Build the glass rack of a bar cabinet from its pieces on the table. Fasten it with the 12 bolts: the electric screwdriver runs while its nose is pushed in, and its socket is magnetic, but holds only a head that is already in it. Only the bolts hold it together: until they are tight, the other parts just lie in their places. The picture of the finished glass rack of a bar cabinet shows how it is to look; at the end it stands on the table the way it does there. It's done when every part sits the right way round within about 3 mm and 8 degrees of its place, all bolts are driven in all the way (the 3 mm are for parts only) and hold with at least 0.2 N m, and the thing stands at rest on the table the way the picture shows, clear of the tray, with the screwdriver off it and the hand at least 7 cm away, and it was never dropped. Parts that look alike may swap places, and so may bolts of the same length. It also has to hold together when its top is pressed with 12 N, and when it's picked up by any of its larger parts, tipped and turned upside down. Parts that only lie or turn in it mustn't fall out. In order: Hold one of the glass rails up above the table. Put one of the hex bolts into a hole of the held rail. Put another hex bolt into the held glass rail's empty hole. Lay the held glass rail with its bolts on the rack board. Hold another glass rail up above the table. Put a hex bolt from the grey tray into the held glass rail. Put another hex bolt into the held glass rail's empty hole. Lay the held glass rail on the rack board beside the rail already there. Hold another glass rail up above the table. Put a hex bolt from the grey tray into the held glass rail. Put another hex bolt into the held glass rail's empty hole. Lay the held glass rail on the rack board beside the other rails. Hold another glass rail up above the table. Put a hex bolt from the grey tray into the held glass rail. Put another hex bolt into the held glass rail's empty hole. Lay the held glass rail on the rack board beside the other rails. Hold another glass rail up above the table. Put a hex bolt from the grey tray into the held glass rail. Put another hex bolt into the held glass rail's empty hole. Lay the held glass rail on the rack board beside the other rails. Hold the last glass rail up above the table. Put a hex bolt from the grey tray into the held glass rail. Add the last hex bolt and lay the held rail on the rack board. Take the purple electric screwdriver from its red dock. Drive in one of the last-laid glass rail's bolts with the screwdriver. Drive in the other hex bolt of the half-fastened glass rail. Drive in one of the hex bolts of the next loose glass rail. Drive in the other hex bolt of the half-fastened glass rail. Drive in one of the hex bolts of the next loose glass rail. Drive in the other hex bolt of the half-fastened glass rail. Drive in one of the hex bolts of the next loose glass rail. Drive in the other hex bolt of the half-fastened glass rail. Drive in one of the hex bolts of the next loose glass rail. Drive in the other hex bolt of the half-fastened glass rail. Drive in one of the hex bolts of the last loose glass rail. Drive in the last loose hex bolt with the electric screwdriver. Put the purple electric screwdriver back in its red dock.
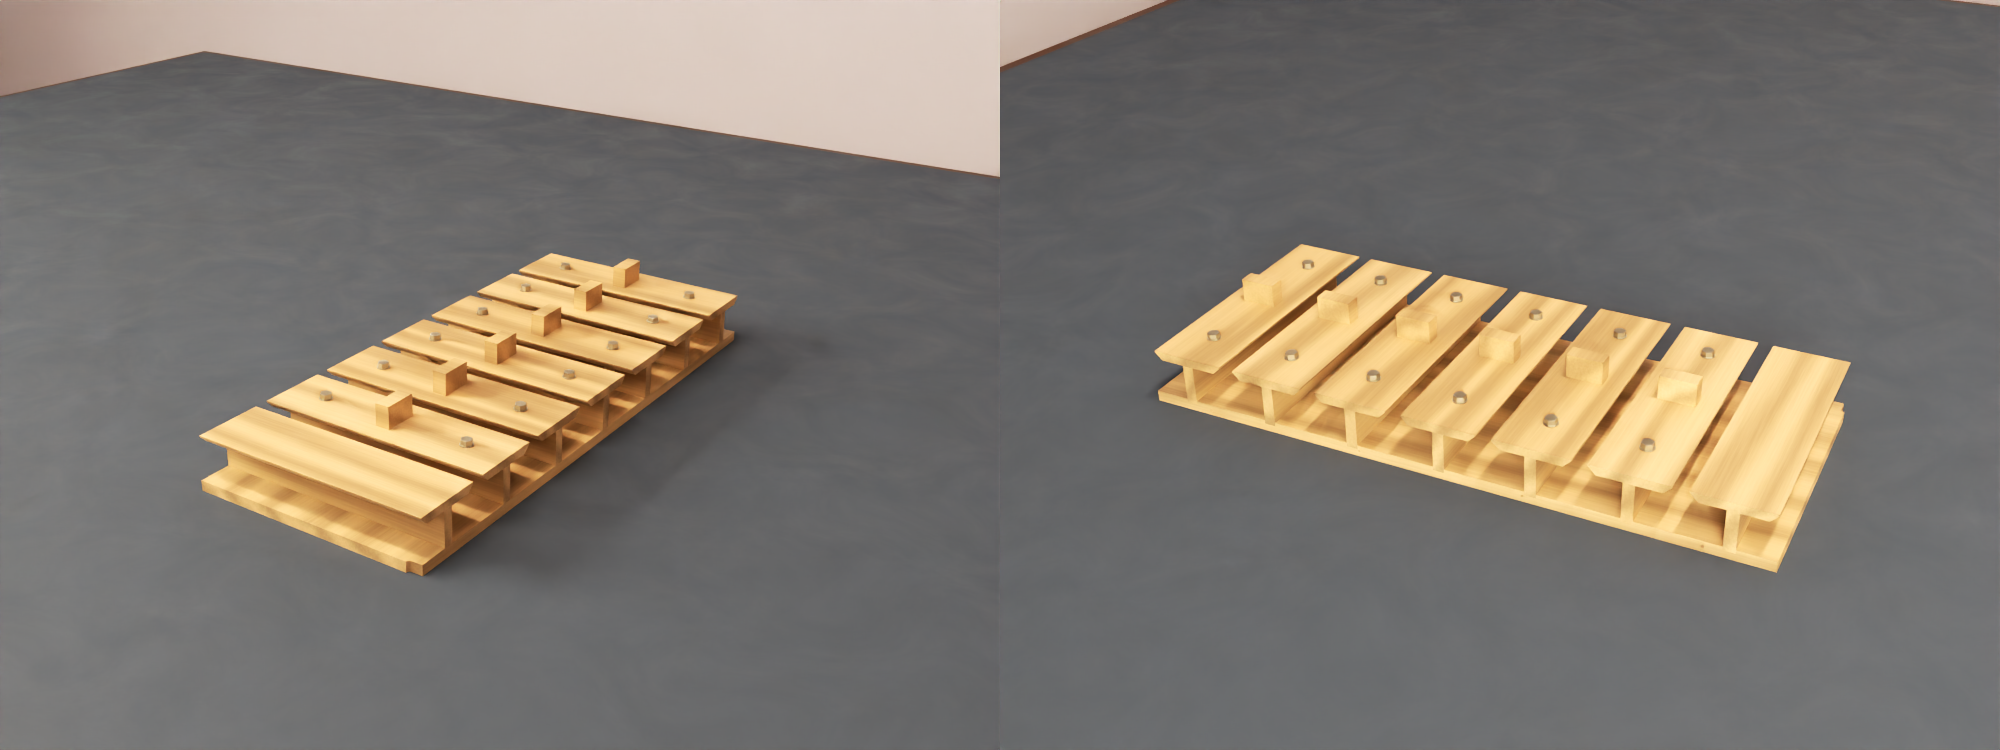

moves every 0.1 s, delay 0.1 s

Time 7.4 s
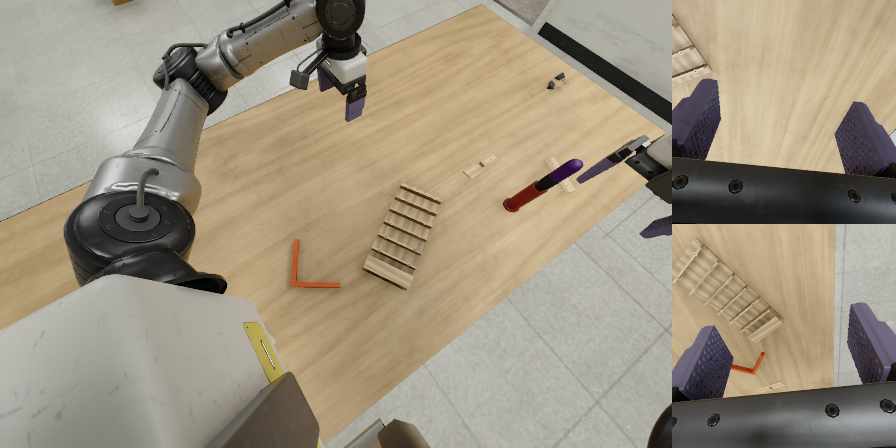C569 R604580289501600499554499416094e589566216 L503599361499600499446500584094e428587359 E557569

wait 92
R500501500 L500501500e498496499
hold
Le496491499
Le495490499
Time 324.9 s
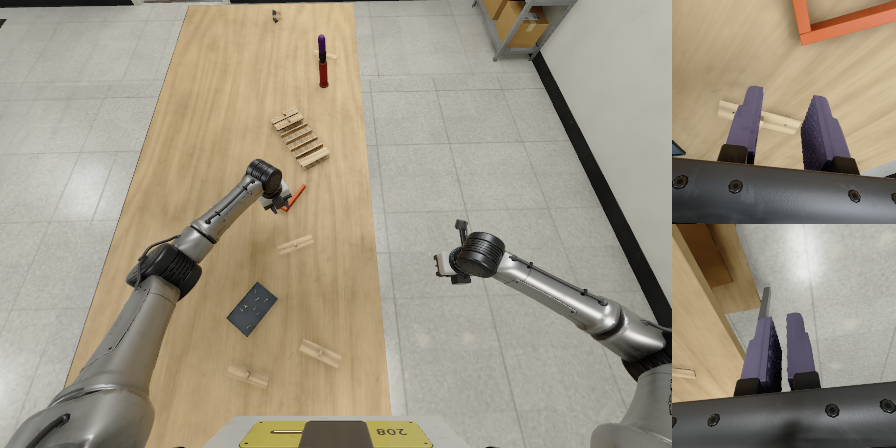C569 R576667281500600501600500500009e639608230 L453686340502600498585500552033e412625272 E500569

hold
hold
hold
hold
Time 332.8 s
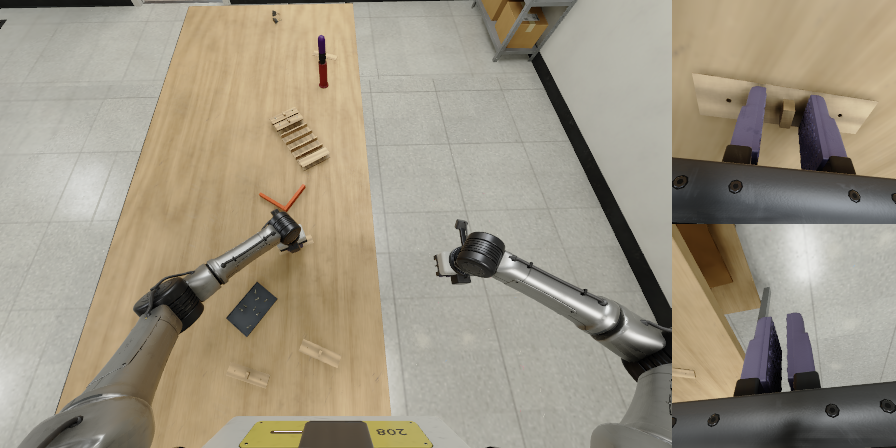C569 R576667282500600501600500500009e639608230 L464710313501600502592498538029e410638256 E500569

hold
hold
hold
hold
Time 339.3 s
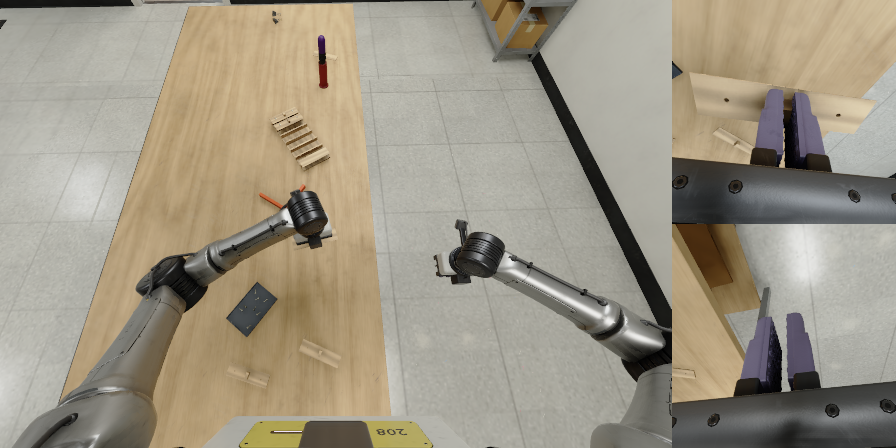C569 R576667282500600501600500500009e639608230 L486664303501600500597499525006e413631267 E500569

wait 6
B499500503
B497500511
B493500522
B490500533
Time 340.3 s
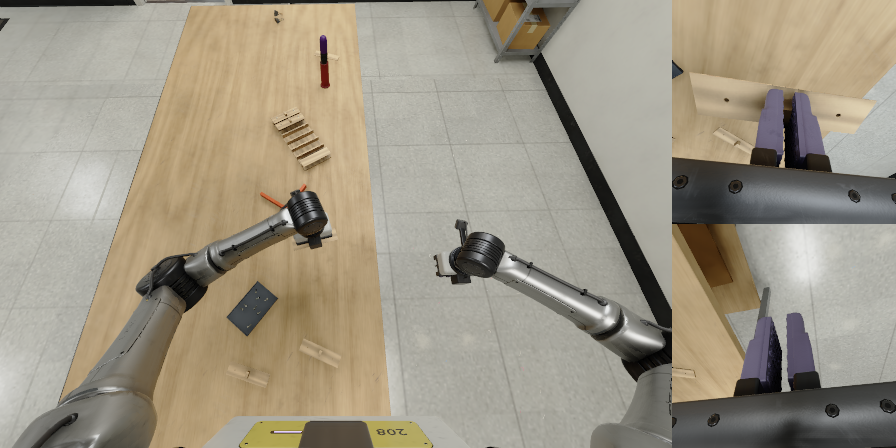C569 R575667282500600501600500501009e638608233 L484664302501600500596499527006e412631264 E500569

B486500542
B483500551
B480501559
B478502567
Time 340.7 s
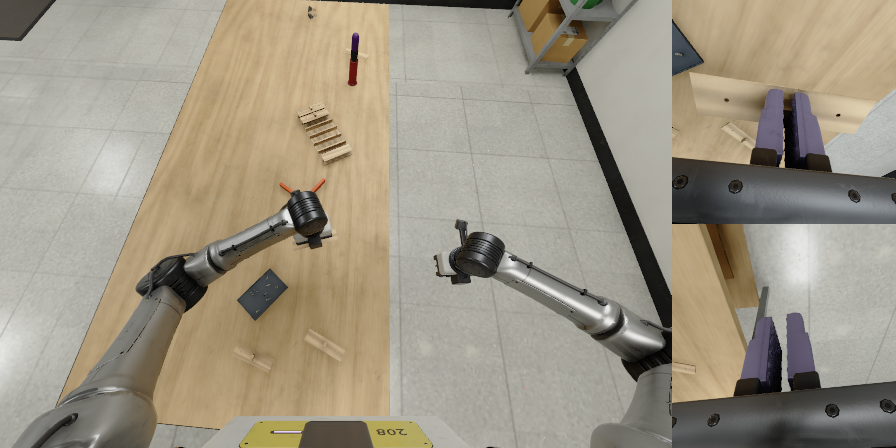C568 R577670281500600501600500504009e640612234 L485667299501600500596499529006e413634256 E500569

B476504573
B475505577
B474507580
B473509582
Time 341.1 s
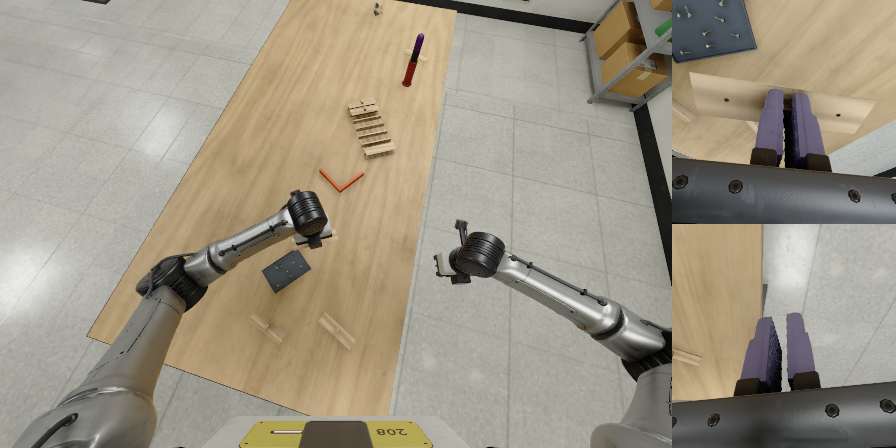C568 R566669284500600501600500506009e630610239 L475666300501600500595499531006e402633255 E500569

B473510582
B474511582
B476513579
B478514576
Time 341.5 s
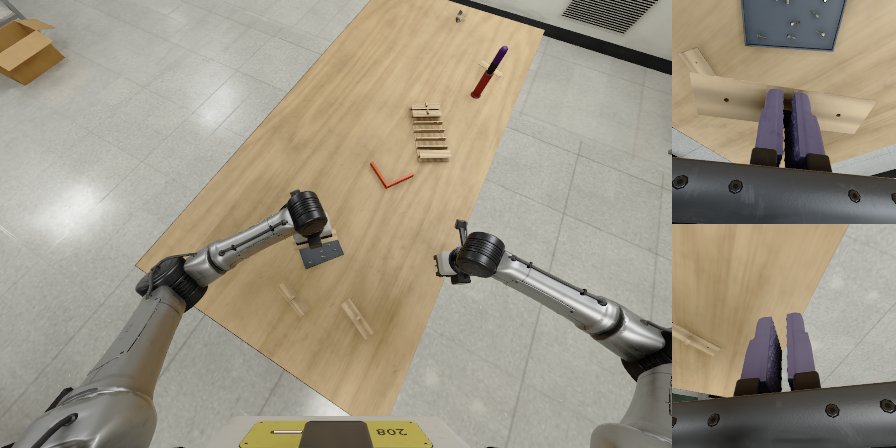C569 R567668283500600500600500506009e630609238 L475665299501600500595499531006e402632255 E500569

B481514571
B484513564
B486512556
B488510548
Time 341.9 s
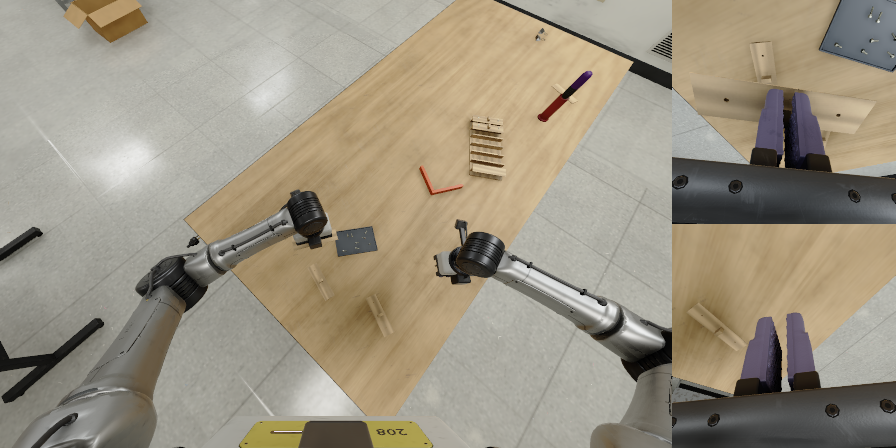C568 R571667284500600501600500505009e635608238 L480663301501600500595499530006e407631258 E500569

B491509539
B495507530
B497504519
B498502508
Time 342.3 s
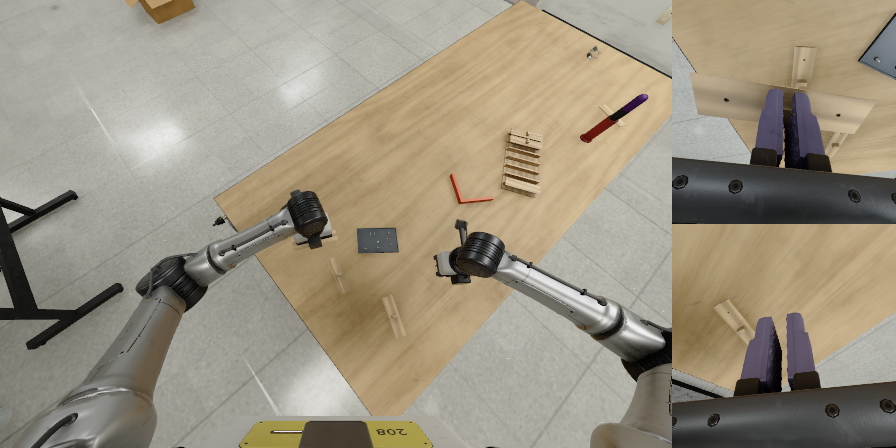C570 R572669280500600501600500502009e636610230 L481665299501600500596499527006e410633261 E500569

hold
hold
hold
hold
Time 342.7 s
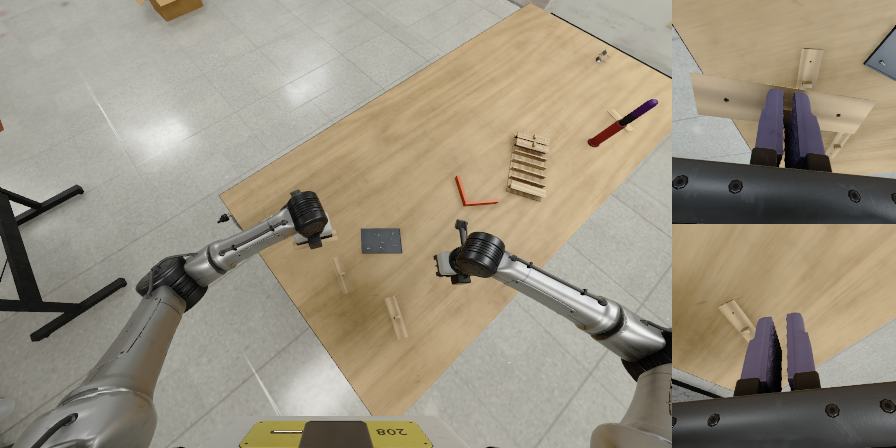C569 R571667278500600501600500498009e633608225 L481663301501600500597499524006e408631266 E500569

hold
hold
hold
hold
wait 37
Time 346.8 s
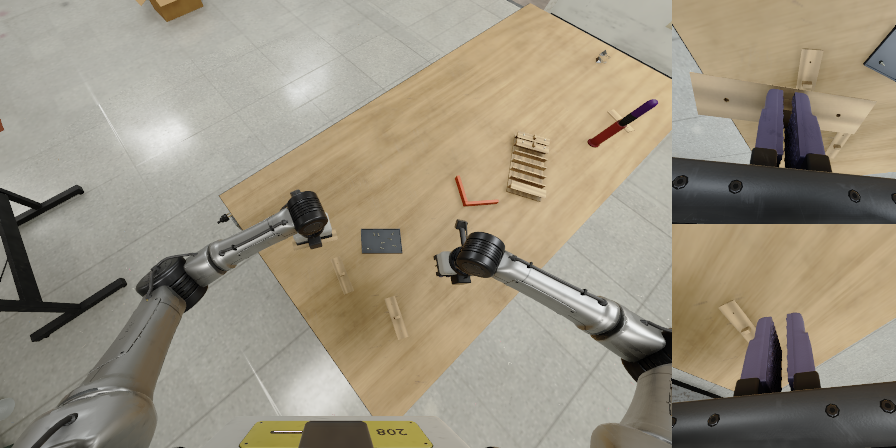C569 R571667278500600501600500498009e633608225 L481663301501600500597499524006e408631266 E500569

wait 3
R499501501500501500500
R497503503500505499500
R495506506500512498500
R491511512500521497500
R488517518500529496500
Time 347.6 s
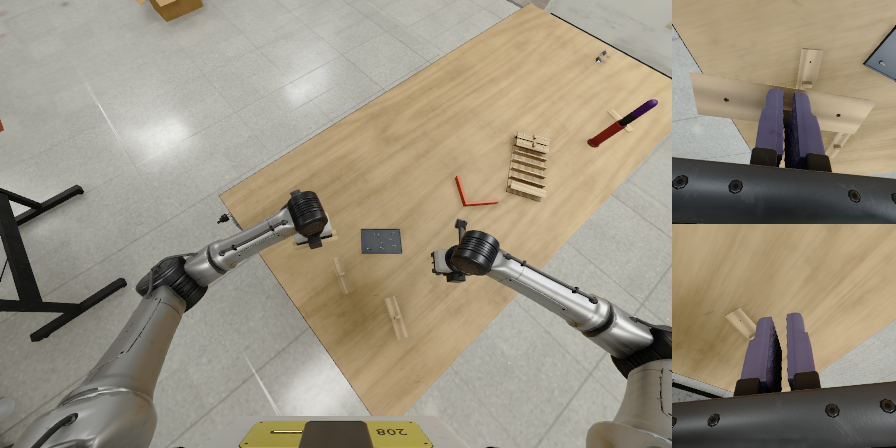C569 R570669281503600500598497481009e630613228 L481663301501600500597499524006e408631266 E500569

R484524524501537495500
R482529526502542494500
R482530526503545493500
R483530525504545493500
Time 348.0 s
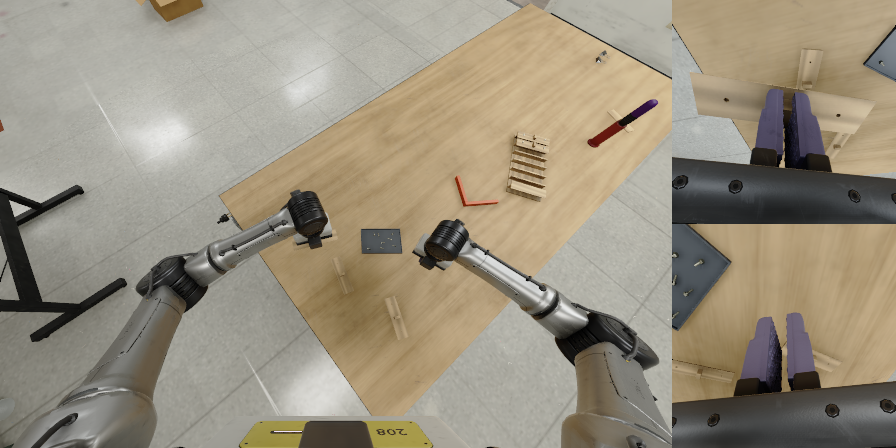C569 R563681291511599498571491430009e615627234 L481663301501600500597499524006e408631266 E500569

R483530525505545493500e458529513
R482530525506544492500
R483529524507542492500
R486528522507538493500
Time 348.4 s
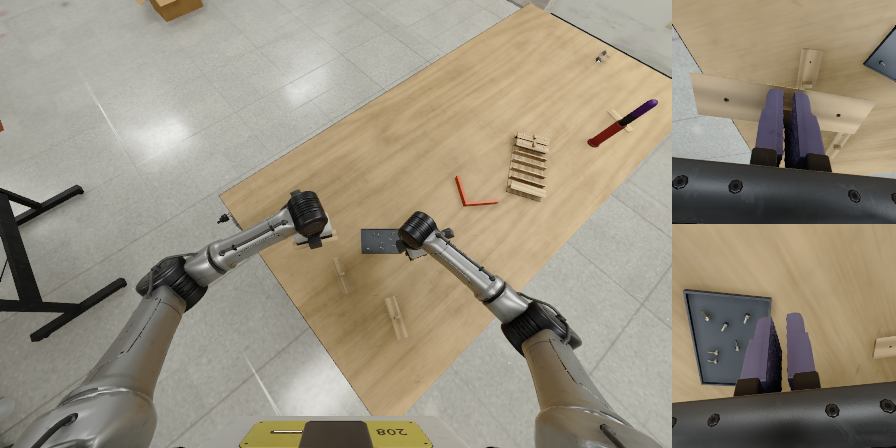C569 R556693301519598495513493401009e597639239 L481663301501600500597499524006e408631266 E500569

R489525518506530495500
R491520514505521496500
R494514509503512497500
R496509504502505499500
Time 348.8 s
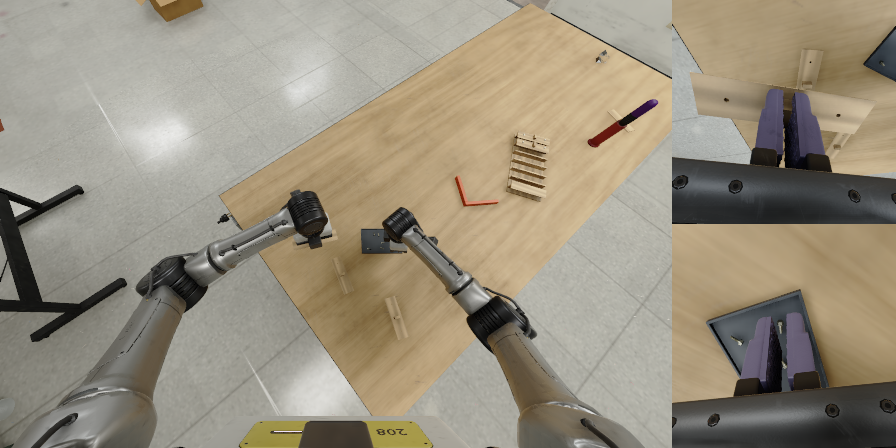C569 R552702307524597494479499402009e585643243 L481663301501600500597499524006e408631266 E500569

R498504501501502500500
hold
hold
hold
hold
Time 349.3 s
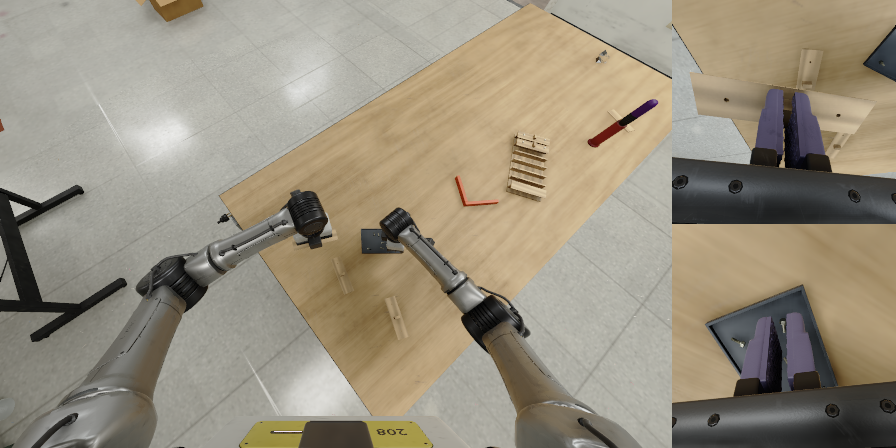C569 R551703307524597494478500403009e584644243 L481663301501600500597499524006e408631266 E500569

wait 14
R503503500500502500500
R507507499499504499500
R509509498499506498500
R509509499499506498500
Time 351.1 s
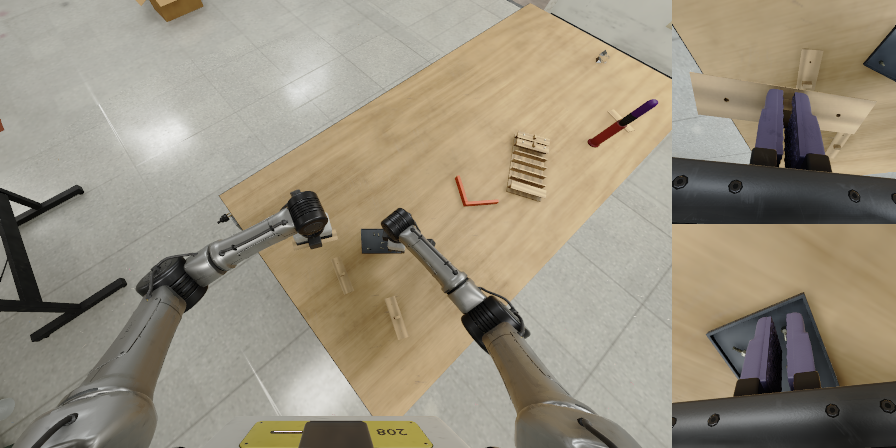C569 R553705307525597492473499404009e583644242 L481663301501600500597499524006e408631266 E500569

R506507500499504499500
R503506500
R500504500
R500504500
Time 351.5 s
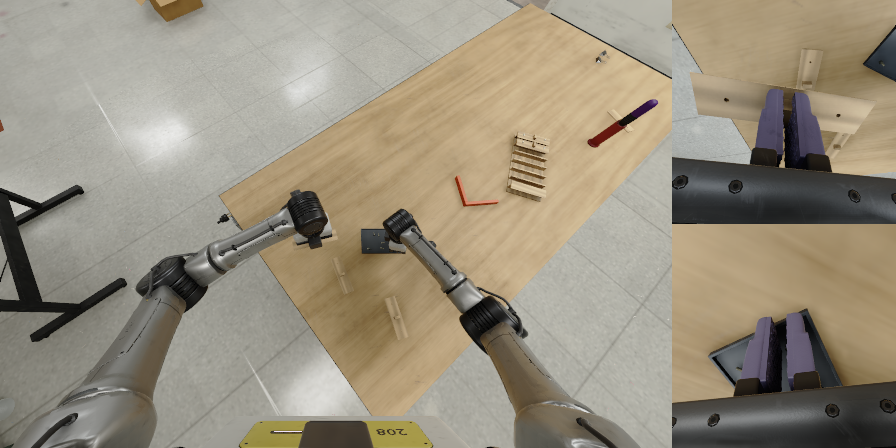C569 R555708307525596490469498405009e583644242 L481663301501600500597499524006e408631266 E500569

R500503500
R500502500500500500503
R500501500500500500503
R500500500500500500503
R500500500500500500503
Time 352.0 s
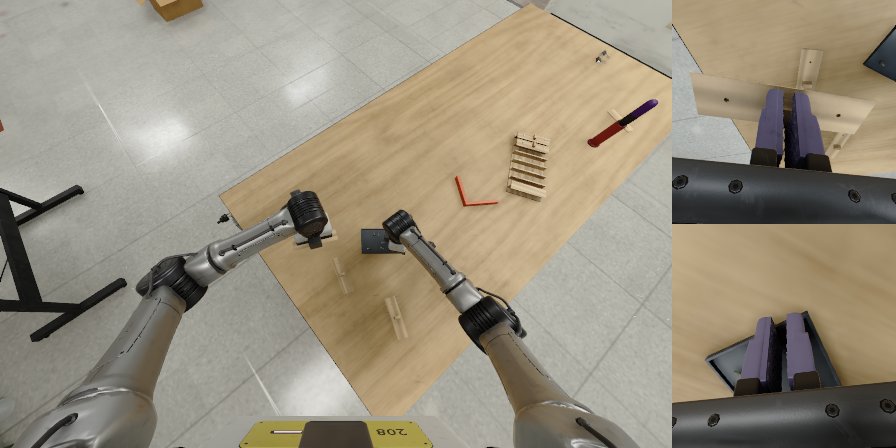C569 R555709307525596490469498405009e582644242 L481663301501600500597499524006e408631266 E500569

R500500500500500500503
R500500500500500500495
hold
hold
hold
